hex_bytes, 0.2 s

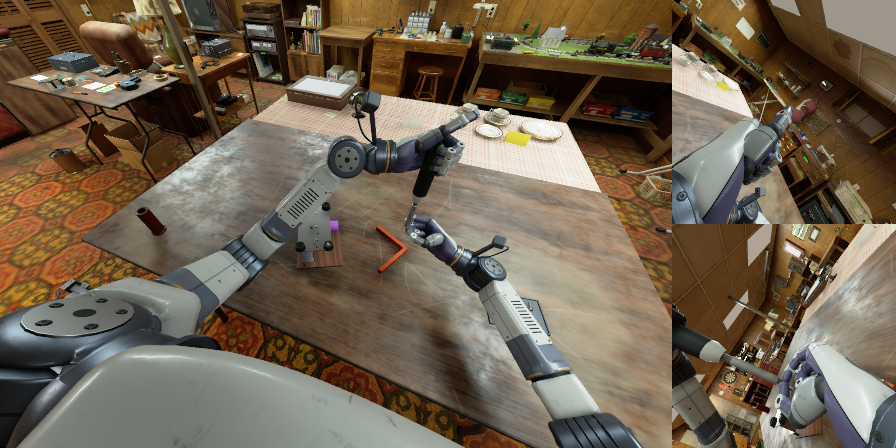R 175 466 386, -98 -21 1, 0 5 100, 0, tips 18 41 106, 19 55 107, 6 45 63, -10 43 56, -22 42 51. L 237 238 343, 80 5 -60, -60 5 -80, 0, tips 65 -95 79, 22 -35 62, 5 -31 63, -11 -30 63, -28 -40 73. Base. Head 22 49. Camera 653, 0 76 65, 100 0 0

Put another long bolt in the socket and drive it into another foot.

8127FD80E8557FC847FFF8008008008008008008008008008008008008008008007FD80E8027D67F9805FFF800800800800800800800800800800800800800800800800800800800800
